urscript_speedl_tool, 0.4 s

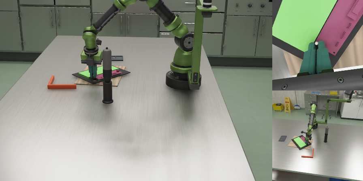R -200 677 1845, 3 97 24, 99 1 -13, 6. Camera 712, 0 38 92, 100 -1 0

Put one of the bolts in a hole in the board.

speedl(in_tool([0.000, 0.000, 0.000, 0.00, 0.00, 0.00]), a=5)
rq_move(222)
